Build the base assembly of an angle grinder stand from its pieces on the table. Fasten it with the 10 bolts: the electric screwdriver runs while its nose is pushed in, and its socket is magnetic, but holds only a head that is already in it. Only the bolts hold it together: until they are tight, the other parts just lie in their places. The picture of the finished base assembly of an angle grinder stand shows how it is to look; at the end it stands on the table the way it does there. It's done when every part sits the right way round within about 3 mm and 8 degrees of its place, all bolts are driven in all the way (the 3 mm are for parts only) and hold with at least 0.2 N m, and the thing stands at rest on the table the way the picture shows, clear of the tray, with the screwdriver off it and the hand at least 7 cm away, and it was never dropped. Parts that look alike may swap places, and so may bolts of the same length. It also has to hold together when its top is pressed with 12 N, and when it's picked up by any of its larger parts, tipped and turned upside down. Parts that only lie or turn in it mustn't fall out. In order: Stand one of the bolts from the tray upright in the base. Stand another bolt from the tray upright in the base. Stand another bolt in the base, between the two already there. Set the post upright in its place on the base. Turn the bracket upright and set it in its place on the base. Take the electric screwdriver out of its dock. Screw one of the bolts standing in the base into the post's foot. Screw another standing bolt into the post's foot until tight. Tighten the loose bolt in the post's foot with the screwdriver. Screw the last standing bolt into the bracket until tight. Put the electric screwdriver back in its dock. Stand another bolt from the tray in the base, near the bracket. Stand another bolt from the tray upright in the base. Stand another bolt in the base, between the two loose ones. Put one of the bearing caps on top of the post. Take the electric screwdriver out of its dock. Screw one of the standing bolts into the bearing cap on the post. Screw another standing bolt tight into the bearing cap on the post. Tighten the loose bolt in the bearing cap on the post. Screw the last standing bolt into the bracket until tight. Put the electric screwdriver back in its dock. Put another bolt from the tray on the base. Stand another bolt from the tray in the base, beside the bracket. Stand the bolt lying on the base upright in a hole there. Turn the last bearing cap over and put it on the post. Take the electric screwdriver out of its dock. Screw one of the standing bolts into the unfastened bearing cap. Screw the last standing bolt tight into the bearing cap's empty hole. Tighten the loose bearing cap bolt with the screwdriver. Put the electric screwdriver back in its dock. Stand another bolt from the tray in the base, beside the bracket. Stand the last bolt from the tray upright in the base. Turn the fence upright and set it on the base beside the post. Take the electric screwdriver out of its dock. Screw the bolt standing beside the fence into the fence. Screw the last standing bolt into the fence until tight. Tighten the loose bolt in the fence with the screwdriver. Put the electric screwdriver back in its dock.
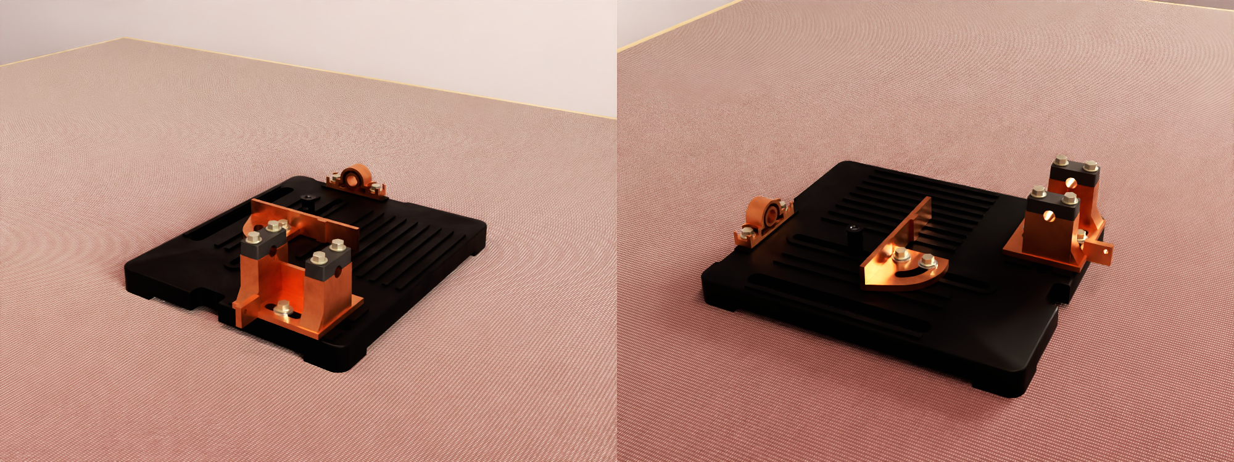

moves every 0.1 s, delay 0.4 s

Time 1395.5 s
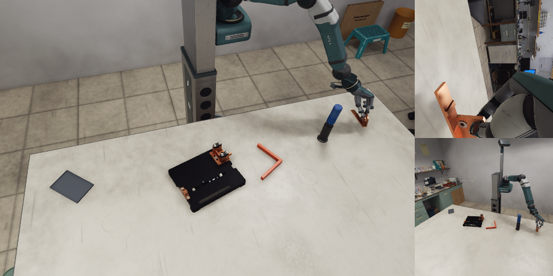C549 R681739493513576436598499518000t515539624i517553625m507545563e599627545

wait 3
R501500502 B500500504
R503500506 B500500510
R505500510500499500500 B500500511
R503499506 B504500506
R498499497 B515500501
R497500492500502500500 B531500499
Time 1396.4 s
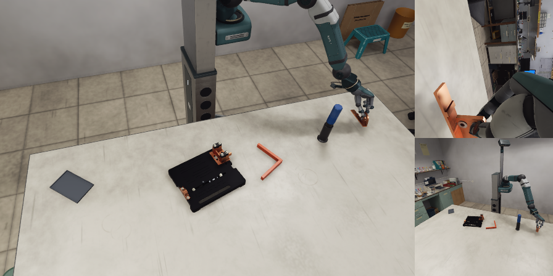C549 R683739495514576436598499520000t515539624i517553625m507545563e600627547

R499502494 B542500500
R500502497 B543500500
B534500500
B518500499
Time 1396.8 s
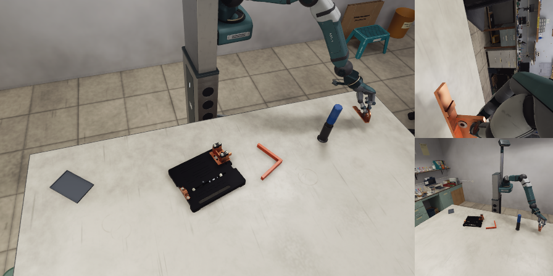C549 R688738499515576437598498521000t515539624i517553625m507545563e606627550

R497498497 B505500496
R496498494500501499500 B499500491
R495499492 B499500489
R498501495500501500500
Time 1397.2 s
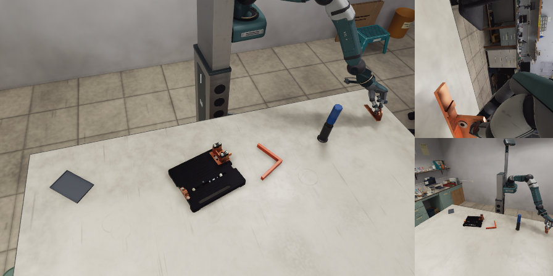C549 R702739503514576436598499520000t515539624i517553625m507545563e619627554

R501500502
R503499507500499500500
R504499508
R502500504500499500500
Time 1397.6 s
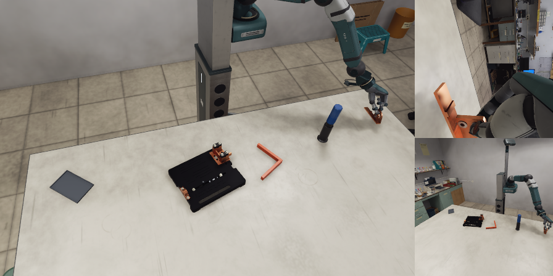C549 R698739496512576436599498517000t515539624i517553625m507545563e617627550

R501500502
hold
hold
hold
